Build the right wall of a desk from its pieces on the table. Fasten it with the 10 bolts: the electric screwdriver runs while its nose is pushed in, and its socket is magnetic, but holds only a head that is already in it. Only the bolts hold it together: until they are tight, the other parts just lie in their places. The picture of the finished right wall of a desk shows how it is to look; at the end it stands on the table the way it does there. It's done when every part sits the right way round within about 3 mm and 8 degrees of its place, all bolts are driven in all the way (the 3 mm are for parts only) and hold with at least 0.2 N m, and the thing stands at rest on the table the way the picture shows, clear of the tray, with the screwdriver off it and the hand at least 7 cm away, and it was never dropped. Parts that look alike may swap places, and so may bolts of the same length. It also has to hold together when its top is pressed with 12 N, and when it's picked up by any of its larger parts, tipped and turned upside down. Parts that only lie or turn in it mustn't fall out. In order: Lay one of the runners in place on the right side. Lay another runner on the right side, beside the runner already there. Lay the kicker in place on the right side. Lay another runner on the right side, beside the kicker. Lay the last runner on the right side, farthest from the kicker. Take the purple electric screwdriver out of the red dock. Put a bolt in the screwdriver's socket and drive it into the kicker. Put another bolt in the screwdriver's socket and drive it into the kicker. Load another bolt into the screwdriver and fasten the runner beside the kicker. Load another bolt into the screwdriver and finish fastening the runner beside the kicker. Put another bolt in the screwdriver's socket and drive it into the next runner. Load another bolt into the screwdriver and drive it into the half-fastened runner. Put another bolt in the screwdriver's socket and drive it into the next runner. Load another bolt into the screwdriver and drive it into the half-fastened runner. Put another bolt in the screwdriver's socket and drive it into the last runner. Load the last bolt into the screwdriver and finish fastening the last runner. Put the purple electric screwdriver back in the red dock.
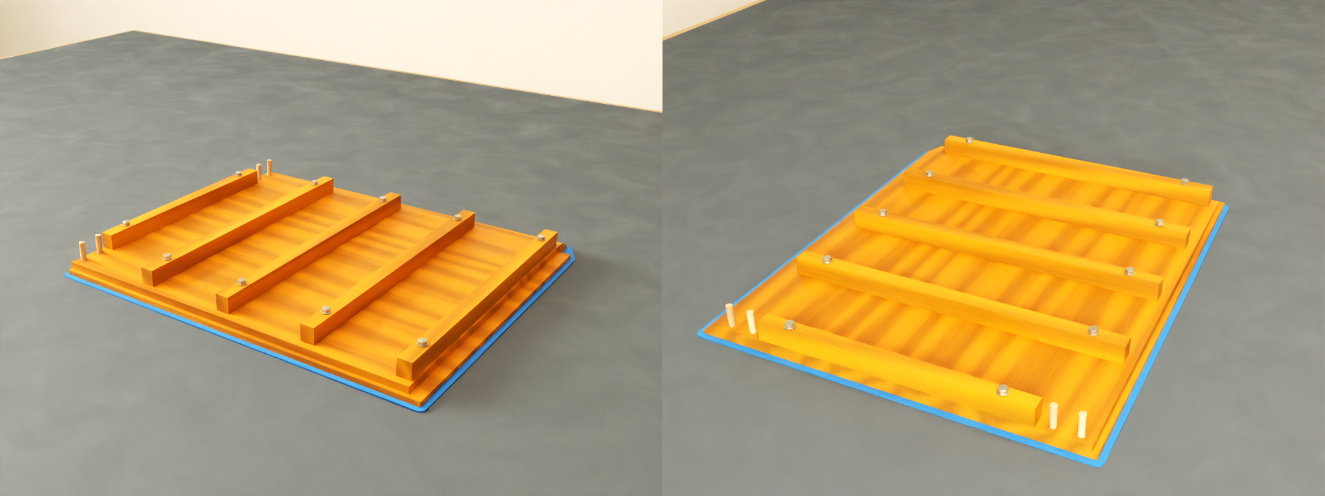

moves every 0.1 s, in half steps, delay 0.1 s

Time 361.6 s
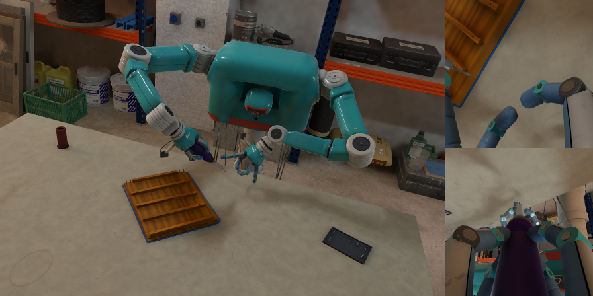C532 R504675516558576529512457590029t500480622i521500622m500522622r479500622e440614562 L544708536437576488479498598007t500511610i593500611m500490609r405500609e644659514

R478492535468482532500t501524486i465498476m507469480r529498482 L558470476532460496500i495500504r505500504
R480490537470480532500t501524486i465498476m507469480r529498482 L560456462538452494500t500502502i503500498m500497503r497500498
R482490539472478534500t501524486i465498476m507469480r529498482 L559454460538450494500m500495504
R479492541476478535500t501524486i465498476m507469480r529498482 L557460457536448494500e554466503
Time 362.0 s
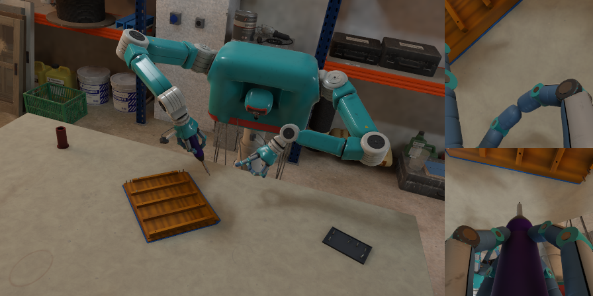C532 R499675523534593516505481598029t500480622i521500622m500522622r479500622e437603569 L557701529443582489448476582005t500510610i590500614m500491610r405500610e657654515

R479492541478478535500t501524486i465498476m507469480r529498482e507456522 L559468458536444496500r499500499
R482494537480478535500t501524486i465498475m507469480r529498482 L565474456536438494500i503500497
R484494533480478533500t501524486i465498475m507469480r529498482 L573476452539432492500i503500497
R488504527485484523500t501524486i465498475m507469480r529498482 L577482447541426492500i503500497r498500498e557464524
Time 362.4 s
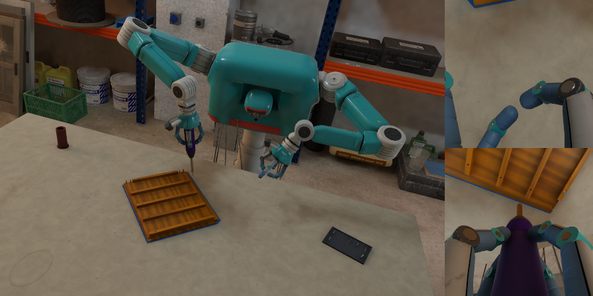C532 R494675531508600503491498600029t500480622i521500622m500522622r479500622e438595573 L572696519452587488418460540008t500511611i592500613m500489611r405500610e669648518

R493510518491490513500t501524486i465498475m507469480r529498482 L578486445543424493500i506500495r498500498
R498514508t501524486i465498475m507469480r529498482 L578490443543422493500
R500514504500500502500t501524486i465498475m507469480r529498482 L580496443541422492500
R500508502500500502500t501524486i465498475m507469480r529498482 L582496445537420490500i502500498
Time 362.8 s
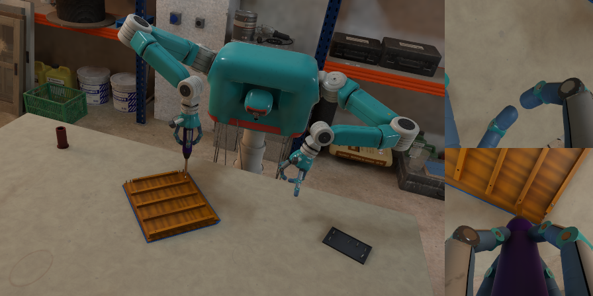C532 R493679533501600499487501599029t500480622i521500622m500522622r479500622e439595572 L589695506463593492411462475008t500511611i596500609m500489611r405500610e680641524

R500502502t501524486i465498475m507469480r529498482 L579496449531418490500
Rt501524486i465498475m507469480r529498482 L577498449525416490500
Rt501524486i465498475m507469480r529498482 L577502447523416487500
Rt501524486i465498475m507469480r529498482 L577508447523418489500
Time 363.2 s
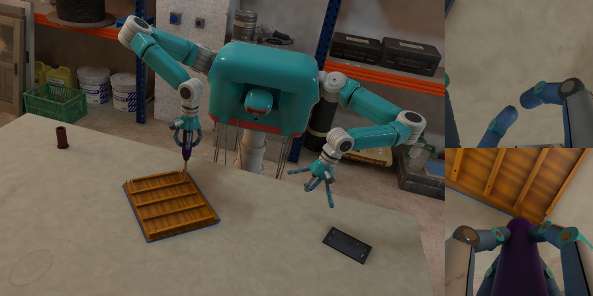C532 R493680533501600499487501599029t500480622i521500622m500522622r479500622e439595572 L607695495475597493443479421008t500511611i595500610m500489611r405500610e685638528

Rt501524486i465498475m507469480r529498482 L577514447521418489500e510488507
Rt501524486i465498475m507469480r529498482 L573518450519420489500
Rt501524486i465498475m506469480r529498482 L567520454517428489500
Rt501524486i465498475m506468480r529498482 L561524460515436489500
